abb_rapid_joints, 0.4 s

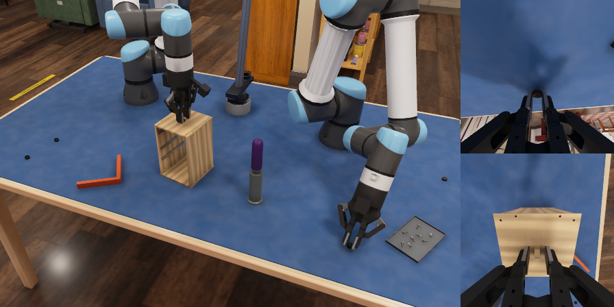R joints 33 9 99 108 90 -46, 437 -12 221, 0 0 -100, 98 -18 0, 26. L joints -40 19 137 175 66 -51, 565 535 33, 49 -13 -86, 26 97 0, 15. Camera 1363 506 845, -75 -30 -59, -37 93 0
T_ROB_R: MoveAbsJ [33.2,9.0,99.1,108.0,89.8,-46.4], vmax, fine, tool0;
T_ROB_R: g_MoveTo 25.5;
T_ROB_L: MoveAbsJ [-39.6,18.7,137.1,174.5,65.9,-50.6], vmax, fine, tool0;
T_ROB_L: g_MoveTo 15.3;

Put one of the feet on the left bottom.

T_ROB_R: MoveAbsJ [32.6,8.0,96.3,103.8,88.7,-44.0], vmax, fine, tool0;
T_ROB_R: g_MoveTo 25.9;
T_ROB_L: MoveAbsJ [-38.0,6.3,138.1,164.8,64.9,-42.3], vmax, fine, tool0;
T_ROB_L: g_MoveTo 0.0;
